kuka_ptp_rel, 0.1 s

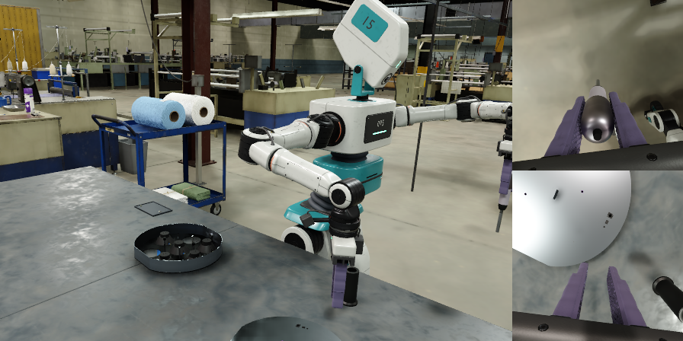R joints 71 91 -81 90 -89 80 -36, 360 -579 868, 0 0 -100, -57 82 0, 30. L joints 101 35 -91 82 -82 96 43, 527 189 1005, 1 0 -100, -9 -100 0, 36. Torso joints 357. Base. Camera 783 -1349 1409, -64 72 -27, 74 67 3

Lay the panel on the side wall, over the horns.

R: PTP_REL {A1 -0.69, A2 -0.25, A3 0.01, A4 -4.55, A5 1.13, A6 -0.50, A7 -1.65}
L: PTP_REL {A1 0.01, A2 0.01, A3 0.00, A4 0.05, A5 0.00, A6 0.01, A7 0.03}
L: GRIP(0.4)
